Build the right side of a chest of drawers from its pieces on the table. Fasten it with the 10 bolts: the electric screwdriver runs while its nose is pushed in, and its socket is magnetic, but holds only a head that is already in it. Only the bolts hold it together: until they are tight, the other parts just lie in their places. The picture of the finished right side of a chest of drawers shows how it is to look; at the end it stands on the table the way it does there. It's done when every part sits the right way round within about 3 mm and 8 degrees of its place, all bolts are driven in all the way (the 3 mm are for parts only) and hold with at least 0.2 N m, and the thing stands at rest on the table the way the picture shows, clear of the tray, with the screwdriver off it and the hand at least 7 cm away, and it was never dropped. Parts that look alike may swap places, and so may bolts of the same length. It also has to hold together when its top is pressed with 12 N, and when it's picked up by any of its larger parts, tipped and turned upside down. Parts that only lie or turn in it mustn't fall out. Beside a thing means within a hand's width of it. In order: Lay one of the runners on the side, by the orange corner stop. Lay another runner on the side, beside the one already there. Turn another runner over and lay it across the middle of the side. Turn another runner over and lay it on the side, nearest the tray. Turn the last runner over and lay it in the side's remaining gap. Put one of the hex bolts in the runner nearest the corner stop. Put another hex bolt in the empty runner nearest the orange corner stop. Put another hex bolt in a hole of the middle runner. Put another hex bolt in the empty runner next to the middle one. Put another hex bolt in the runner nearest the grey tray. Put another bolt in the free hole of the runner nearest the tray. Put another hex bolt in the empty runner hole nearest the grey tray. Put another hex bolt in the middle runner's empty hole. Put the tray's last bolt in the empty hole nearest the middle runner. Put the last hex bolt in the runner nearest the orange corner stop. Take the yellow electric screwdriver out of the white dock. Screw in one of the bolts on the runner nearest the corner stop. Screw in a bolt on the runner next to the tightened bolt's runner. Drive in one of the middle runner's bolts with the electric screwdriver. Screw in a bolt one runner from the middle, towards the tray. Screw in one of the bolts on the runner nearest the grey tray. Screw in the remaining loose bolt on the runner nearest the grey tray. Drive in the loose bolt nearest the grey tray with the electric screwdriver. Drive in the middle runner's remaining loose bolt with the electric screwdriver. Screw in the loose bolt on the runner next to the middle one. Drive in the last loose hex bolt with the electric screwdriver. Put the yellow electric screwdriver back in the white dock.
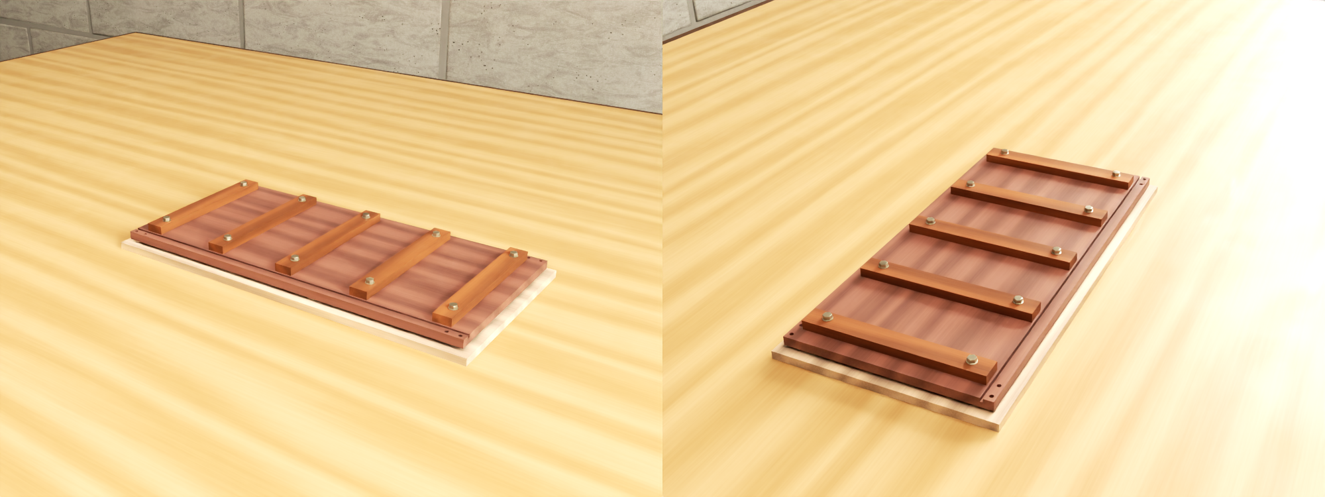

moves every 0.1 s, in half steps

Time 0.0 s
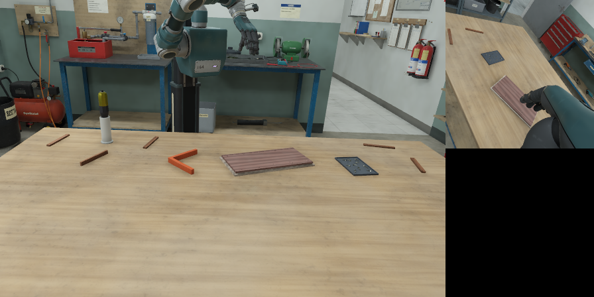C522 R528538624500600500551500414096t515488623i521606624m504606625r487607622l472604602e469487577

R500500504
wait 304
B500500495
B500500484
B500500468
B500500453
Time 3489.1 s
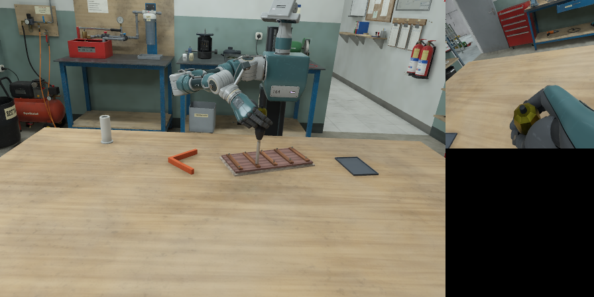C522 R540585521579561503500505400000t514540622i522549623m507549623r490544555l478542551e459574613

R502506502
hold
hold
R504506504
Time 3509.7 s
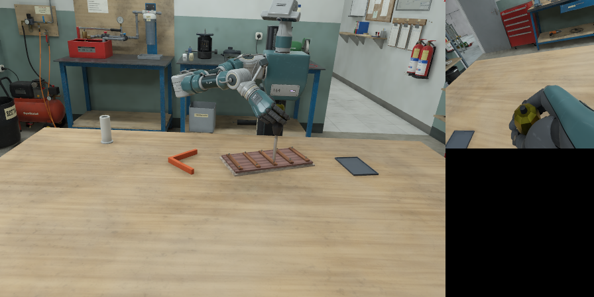C522 R556583527579561502500504400000t514539622i523548623m506550623r490544555l478542551e462574609

Rm499486491
Ri497490496m499485490
Ri496491496m499486491
Ri496492497m499485490
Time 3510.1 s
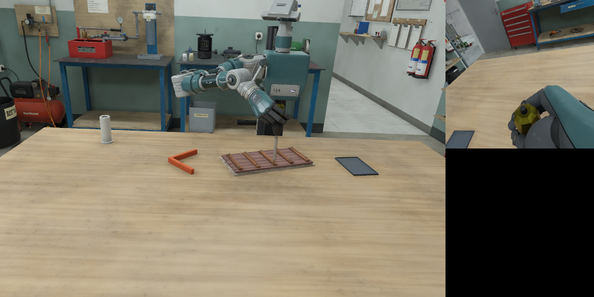C522 R556583527579561502500504400000t514539622i523549623m506550623r490544555l478542551e462574609

Ri496491496m499486490
Ri497485493
Rm499486491
Ri496486493
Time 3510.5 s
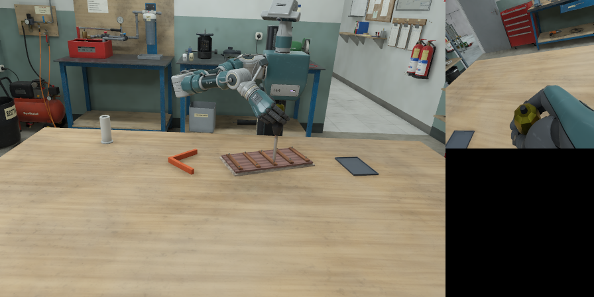C522 R556583527579561502500504400000t514539622i522550624m506550623r490544555l478542551e462574609

Ri497484492
Ri497486493m499486490
Ri496496499m498485490
Ri497492496
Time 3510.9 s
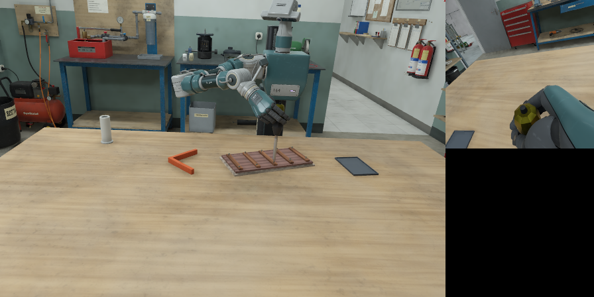C522 R556583527579561502500504400000t514540622i522551624m506550623r490544555l478542551e462574609

Ri497484492m499486491
Ri496485492
Ri496488495m498485490
Ri497490496
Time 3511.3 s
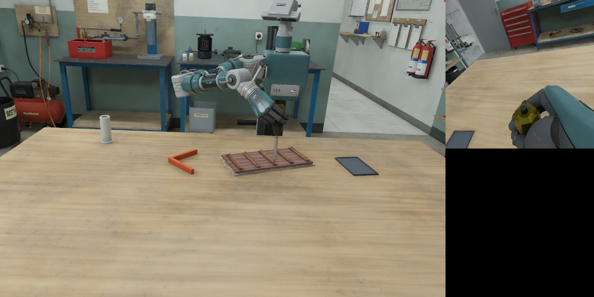C522 R556583527579561502500504400000t514540622i522550624m506550623r490544555l478542551e462574609

hold
Ri497483491m498486490
Ri496490495
Rt500530485i496494497m498485490
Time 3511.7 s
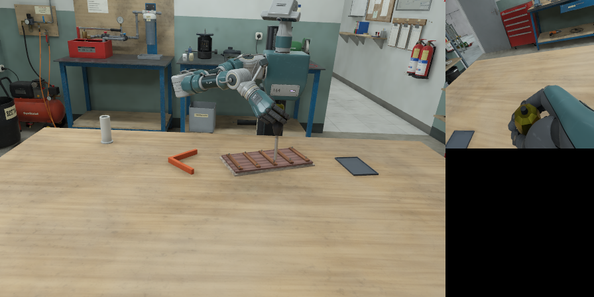C522 R556583527579561502500504400000t514539622i524548623m507550623r490544555l478542551e462574609

Ri497493497
Ri496491496
Ri496489495
hold
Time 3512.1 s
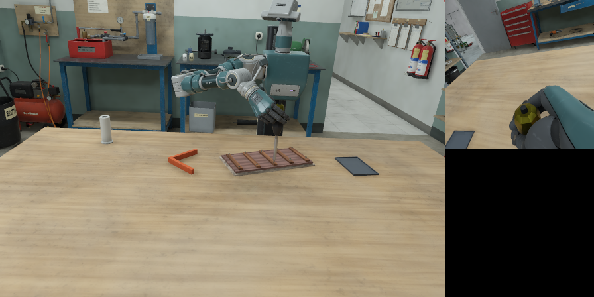C522 R556583527579561502500504400000t514540622i522550623m506550623r490544555l478542551e462574609

Ri497486493
Ri497483491m499486490
hold
Ri497485493
Ri497489495m500486491
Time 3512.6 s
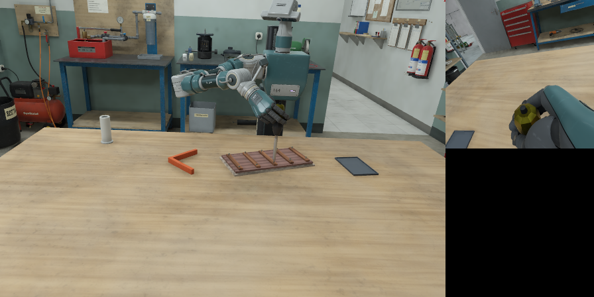C522 R556583527579561502500504400000t514539622i523548623m505550623r490544555l478542551e462574609

Ri497490496m500487491
hold
hold
Rm499486491
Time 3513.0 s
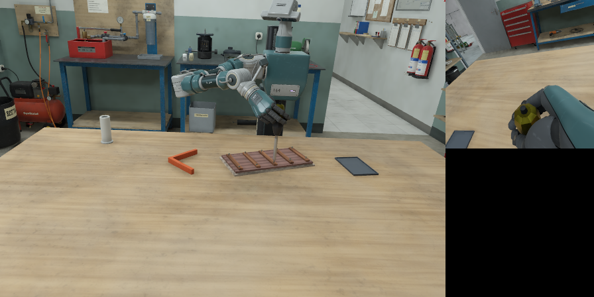C522 R556583527579561502500504400000t514539622i524549624m505550624r490544555l478542551e462574609

Ri496490495
Rm499486490
Ri496489495m498485490
Ri496488494
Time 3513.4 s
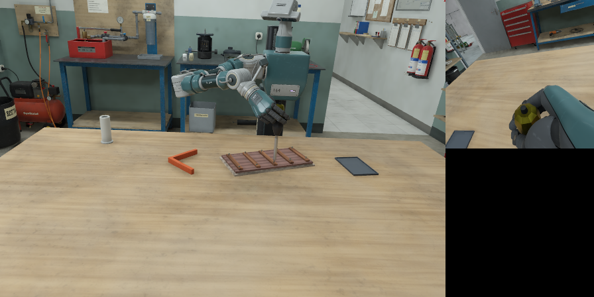C522 R556583527579561502500504400000t514540622i523549623m506550623r490544555l478542551e462574609

hold
Ri497486493m499486490
Ri497483492
Ri498482491m499486491
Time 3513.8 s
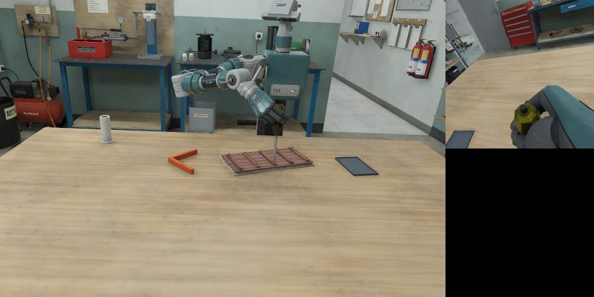C522 R556583527579561502500504400000t514539622i522549623m505550623r490544555l478542551e462574609

hold
Ri497487494
Ri497488494
Ri497486493
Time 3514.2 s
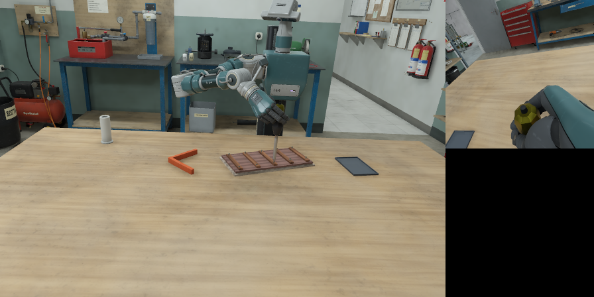C522 R556583527579561502500504400000t514540622i521550624m506550623r490544555l478542551e462574609

Ri498482491
Ri497483492
Ri497487494
Ri497488494
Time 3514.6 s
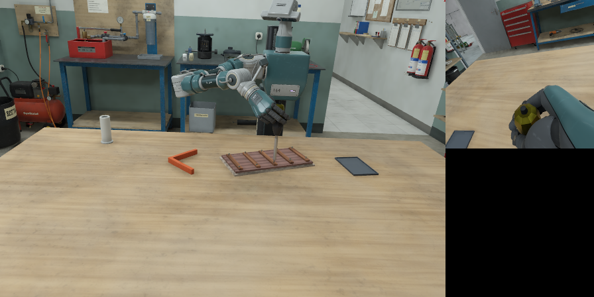C522 R556583527579561502500504400000t514539622i523549623m506550623r490544555l478542551e462574609

hold
Ri497485493
Ri498482491
Ri498483491
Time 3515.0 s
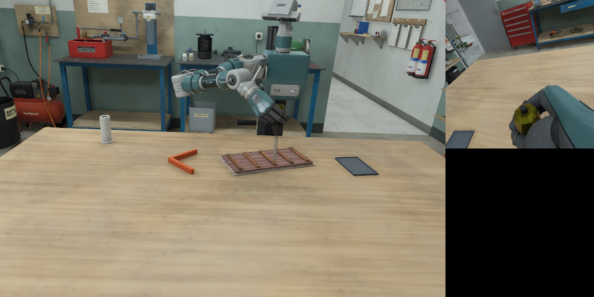C522 R556583527579561502500504400000t514539622i523549623m506550623r490544555l478542551e462574609

Ri497487494
Rm499486490
Ri497486493
Ri498482491m499486491
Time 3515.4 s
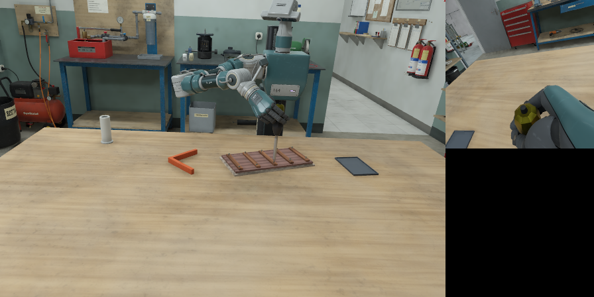C522 R556583527579561502500504400000t514539622i522549623m506550623r490544555l478542551e462574609

Ri497483491
Ri497489495m499486490
hold
Ri497492497
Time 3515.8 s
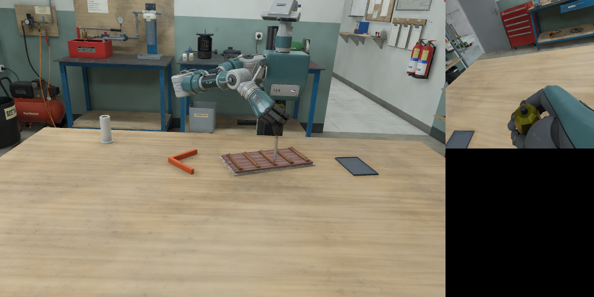C522 R556583527579561502500504400000t514539622i525547623m506550623r490544555l478542551e462574609

Ri496494498m499485490
hold
Ri496489495
Ri496486493m499486491
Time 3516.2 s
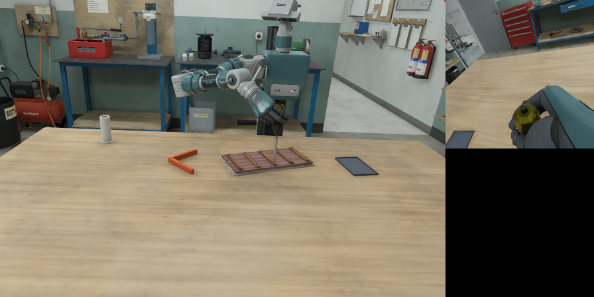C522 R556583527579561502500504400000t514540622i524550624m506550623r490544555l478542551e462574609

hold
Ri496488494
Rm499485490
hold
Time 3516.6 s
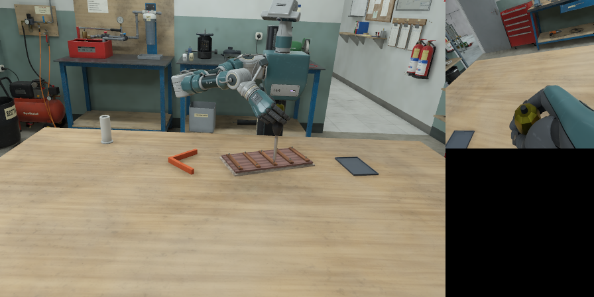C522 R556583527579561502500504400000t514540622i522549623m506550623r490544555l478542551e462574609

Ri497486493m499486490
Ri497485492m499486491
Ri497485493
Ri497489495m499486490
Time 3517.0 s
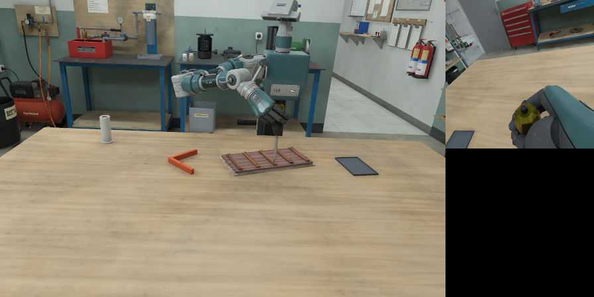C522 R556583527579561502500504400000t514540622i523548623m506550623r490544555l478542551e462574609

Ri497490496m498485490
hold
Ri496494498
Ri496492497
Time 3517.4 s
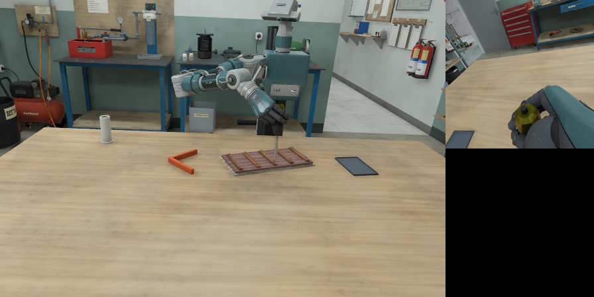C522 R556583527579561502500504400000t514540622i524550624m507550623r490544555l478542551e462574609

Ri496490495
Ri496487493m498485490
hold
Ri496491496
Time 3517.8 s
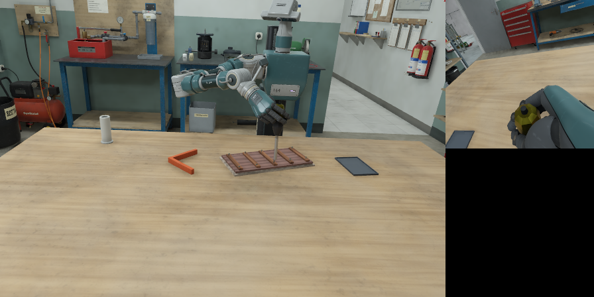C522 R556583527579561502500504400000t514539622i525546622m506550623r490544555l478542551e462574609

Ri497497499
Ri497495499
Ri496489495
Ri496487494m499486490
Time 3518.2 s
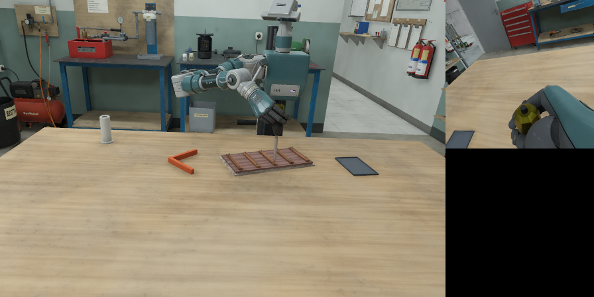C522 R556583527579561502500504400000t514540622i523550624m506550623r490544555l478542551e462574609

Ri496486493
Ri496486493
Ri496496498
Rt501530485i496497499
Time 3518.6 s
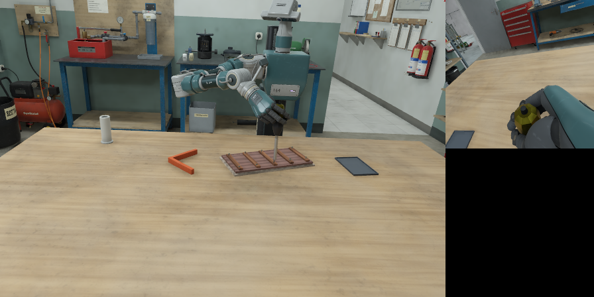C522 R556583527579561502500504400000t514540622i526547622m506550624r490544555l478542551e462574609

hold
Ri496489495
Rt500529485i496486493
Rm499486491
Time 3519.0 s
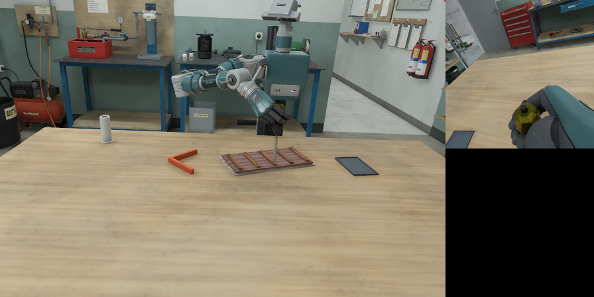C522 R556583527579561502500504400000t515540622i524549623m505550624r490544555l478542551e462574609

Ri496489495
Ri497484492
Ri497483492m498485490
Ri497485492
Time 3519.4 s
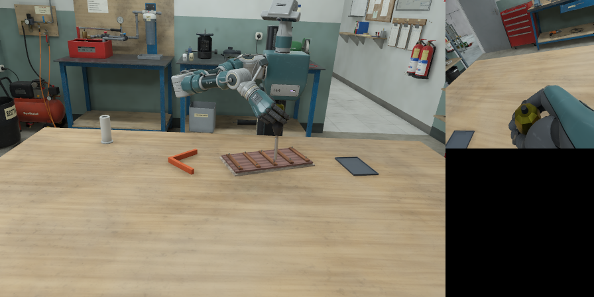C522 R556583527579561502500504400000t515540622i524548623m507550623r490544555l478542551e462574609

Ri497490495m498484489
Ri497491496
Ri497491496
Ri496494498m499485490
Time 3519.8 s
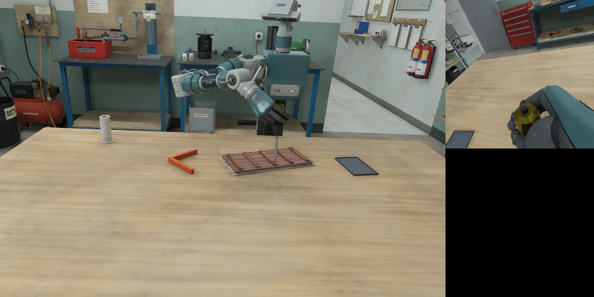C522 R556583527579561502500504400000t515540622i525548623m506550623r490544555l478542551e462574609

Ri496494498
Ri496492497
Ri496487494m499486491
hold
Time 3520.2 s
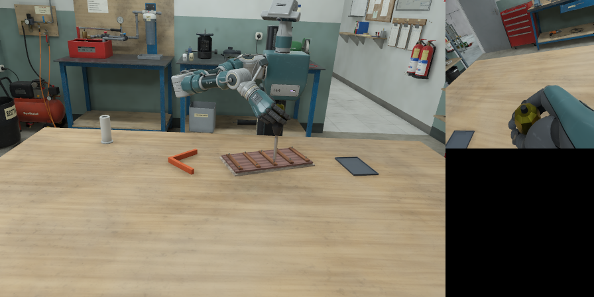C522 R556583527579561502500504400000t515540622i525549623m506550624r490544555l478542551e462574609

hold
Ri496494497m498484489
Ri496496498
Ri496495498
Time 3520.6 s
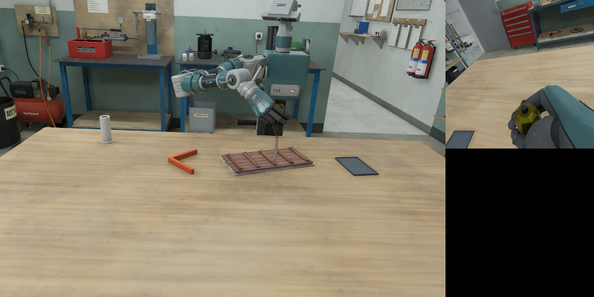C522 R556583527579561502500504400000t515540621i524549623m506550624r490544555l478542551e462574609

Ri496490496m498485490
Ri496488495m499485490
Ri496487494
Ri496489495
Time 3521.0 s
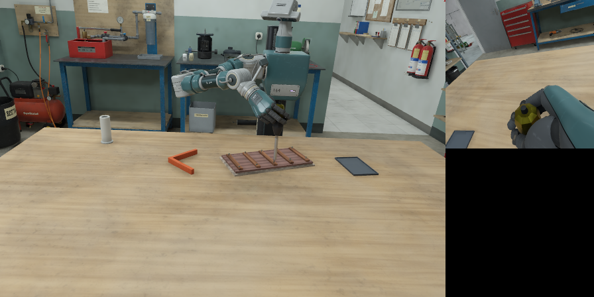C522 R556583527579561502500504400000t515540622i526547623m506550624r490544555l478542551e462574609

Ri495493497
Rt501529485i496496498
Ri496493497
Ri496487494m499486491
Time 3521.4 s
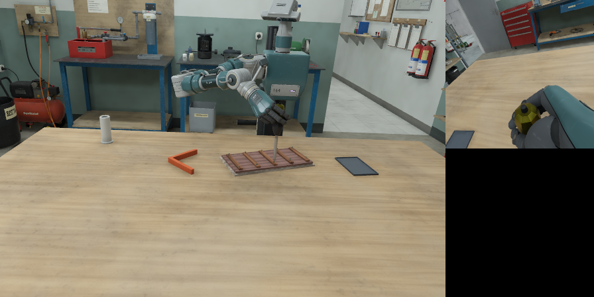C522 R556583527579561502500504400000t515540621i524550624m505550624r490544555l478542551e462574609

Rt500528486
Ri495490496m499485490
Ri495495498m498484489
Ri496493497
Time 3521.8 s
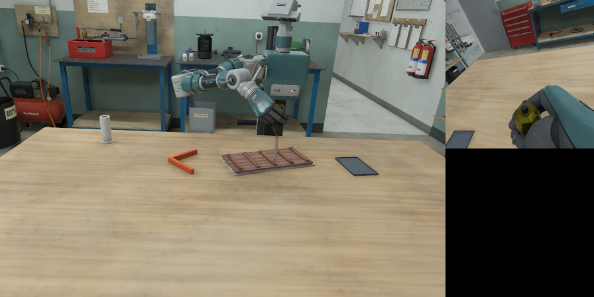C522 R556583527579561502500504400000t515540621i523550624m506550624r490544555l478542551e462574609

Ri496486493m499485490
hold
hold
Ri497482491m500486491
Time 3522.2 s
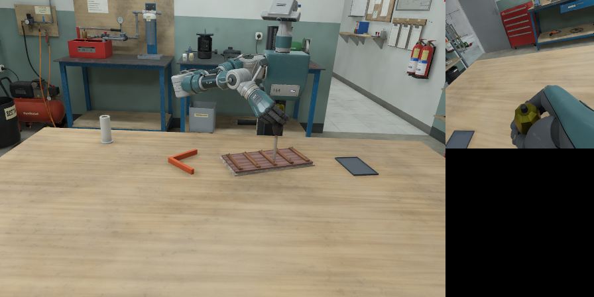C522 R556583527579561502500504400000t515540621i520551624m505550624r490544555l478542551e462574609

Ri498480490
Ri497482491
Ri497486493
Ri497487494
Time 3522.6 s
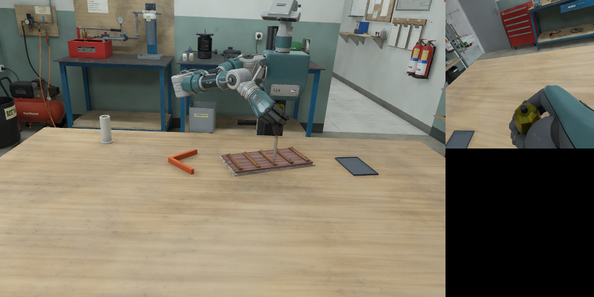C522 R556583527579561502500504400000t515540622i523549623m505550624r490544555l478542551e462574609

hold
Rt499529486i498481490m500487491
Ri499477488
Ri498478488
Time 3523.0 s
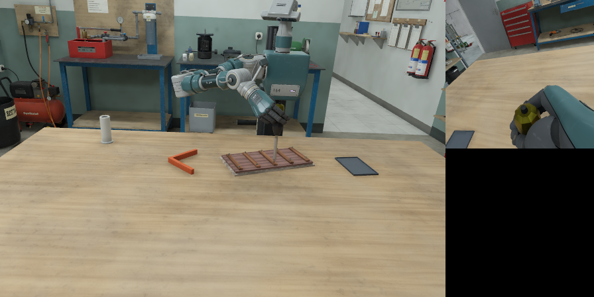C522 R556583527579561502500504400000t515539622i522548623m506550624r490544555l478542551e462574609

Ri497484492m499486490
Rt499530485i497488494
Ri497490495m499485490
Ri497489495
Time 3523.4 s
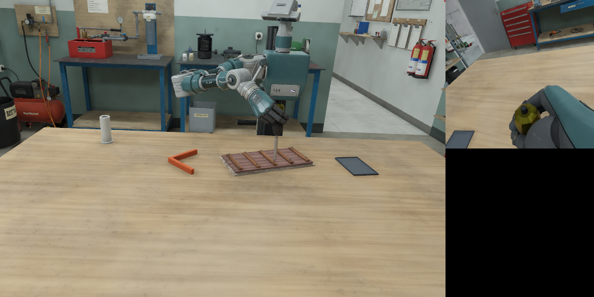C522 R556583527579561502500504400000t514539622i523549623m506550623r490544555l478542551e462574609

Ri497487494
Ri496492497
Ri496492496m499486490
Ri497483491
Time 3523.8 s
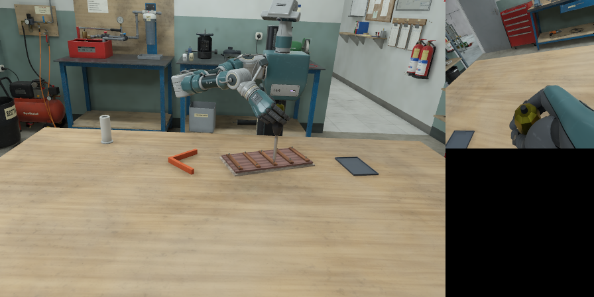C522 R556583527579561502500504400000t514540622i522550624m506550623r490544555l478542551e462574609

Ri497484492
Ri497486493m499485490
Ri497488494
Ri497487494
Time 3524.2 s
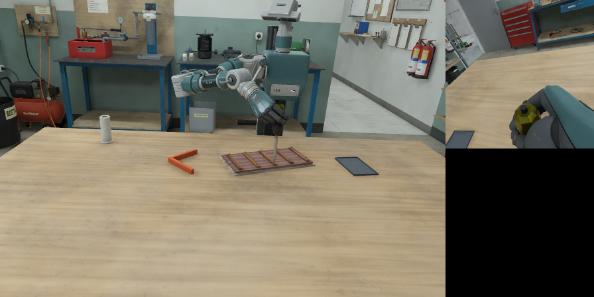C522 R556583527579561502500504400000t514539622i522549623m505550624r490544555l478542551e462574609

Rm499486490
hold
Ri497488494
Rm498485489
hold
Ri497490495
hold
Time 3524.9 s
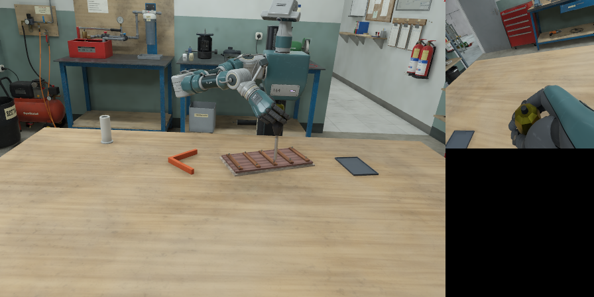C522 R556583527579561502500504400000t514539622i524548623m507550623r490544555l478542551e462574609

Ri497491496
Ri497493497
Rt500530485
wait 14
R500498502
R498498502t501530485
hold
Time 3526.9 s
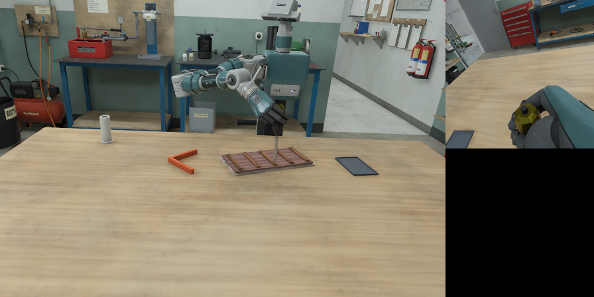C522 R555583527579561502500504400000t515540622i524548623m507550623r490544555l478542551e462574610

R498498502
hold
hold
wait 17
Ri496492497
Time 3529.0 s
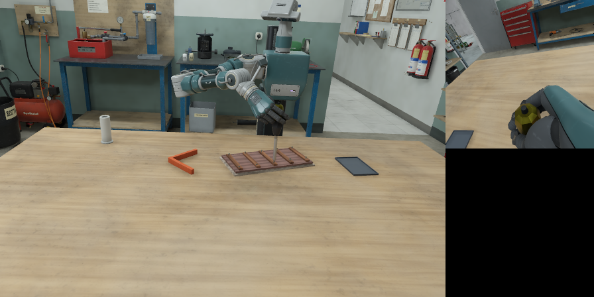C522 R555583527579561502500504400000t515540622i524548623m507550623r490544555l478542551e462574610

R500498502
R500500502i496490496
Ri496486493m498485490
R502500502i496485492
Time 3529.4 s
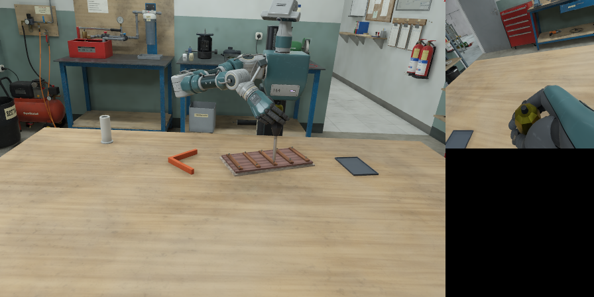C522 R555583527579561502500504400000t515540622i525548623m506550623r490544555l478542551e462574610

R502500502i496488494
R502502502i496496499
Ri497494498
R500502502i497485493
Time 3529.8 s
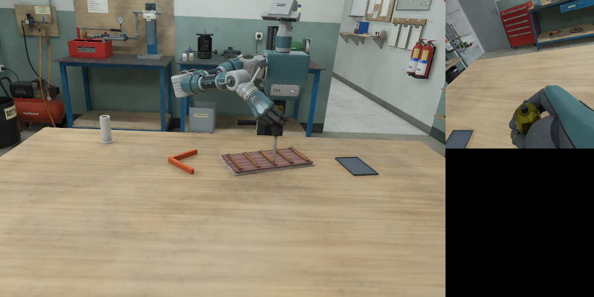C522 R555584527579561502500504400000t515540622i524551624m506550623r490544555l478542551e462574610

Rm499486490
R500502502i496486493
R502504502
Rm499486491
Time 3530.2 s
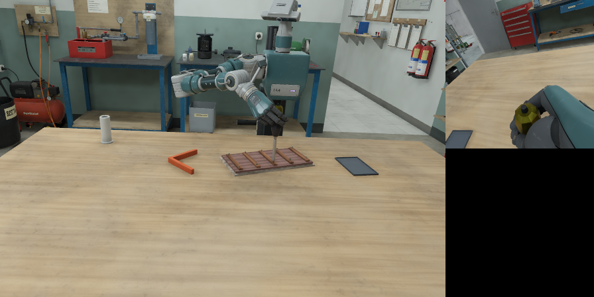C522 R555584527579561502500504400000t515540622i521550624m505550624r490544555l478542551e462574610

Ri497484492
Ri497483491
Ri497484492m498485490
Ri497490496m498485489
